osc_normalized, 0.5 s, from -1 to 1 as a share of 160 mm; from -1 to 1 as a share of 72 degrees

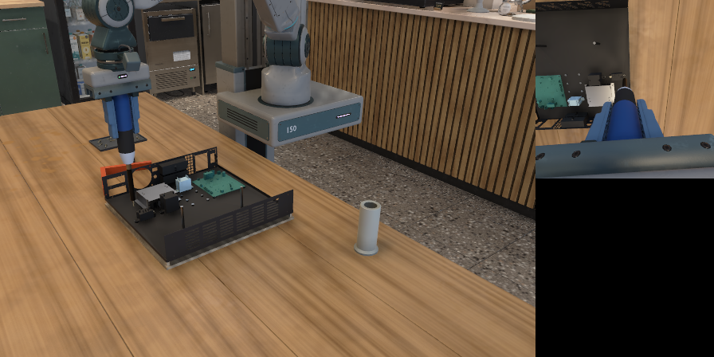R 271 -568 985, 0 0 -100, 7 -100 0, 33. Base. Camera 1146 -868 1304, -72 54 -43, 59 80 0

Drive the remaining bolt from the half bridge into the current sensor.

[0.002, -0.004, -0.046, 0.001, 0.001, 0.003, 0.59, 0.000, 0.000, 0.000]
